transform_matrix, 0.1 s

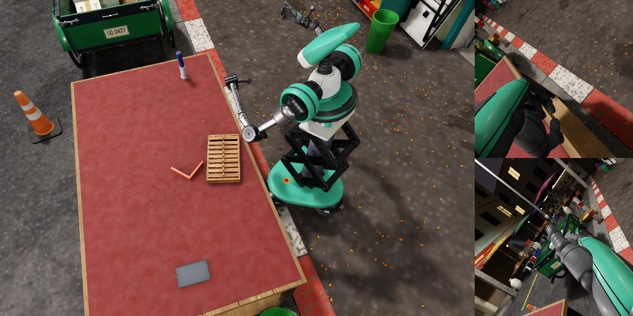R 608 -353 345, 64 76 4, 76 -64 3, 0, tips 64 96 80, 23 80 105, 5 84 111, -13 78 105, -32 68 91. L 530 159 87, -6 2 -100, -66 75 5, 2, tips 18 -34 106, 19 -59 108, 7 -43 74, -10 -40 66, -21 -39 59. Base. Camera -503 1253 1579, 39 -41 -83, -74 -67 -2
right matrix: -0.050 0.764 0.643 0.608 -0.008 -0.644 0.765 -0.353 0.999 0.033 0.038 0.345; gripper: 0.000; thumb: 0.064 0.096 0.080; index: 0.023 0.080 0.105; middle: 0.005 0.084 0.111; ring: -0.013 0.078 0.105; little: -0.032 0.068 0.091
left matrix: -0.746 -0.663 -0.064 0.530 -0.665 0.747 0.016 0.159 0.037 0.054 -0.998 0.087; gripper: 0.002; thumb: 0.018 -0.034 0.106; index: 0.019 -0.059 0.108; middle: 0.007 -0.043 0.074; ring: -0.010 -0.040 0.066; little: -0.021 -0.039 0.059
base: 0.000 0.000 0.000

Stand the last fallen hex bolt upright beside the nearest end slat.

right matrix: -0.052 0.764 0.643 0.608 -0.007 -0.645 0.764 -0.353 0.999 0.035 0.039 0.345; thumb: 0.065 0.096 0.080; index: 0.023 0.079 0.105
left matrix: -0.772 -0.633 -0.052 0.539 -0.635 0.773 0.011 0.193 0.033 0.042 -0.999 0.082; ring: -0.010 -0.040 0.065; little: -0.021 -0.039 0.060
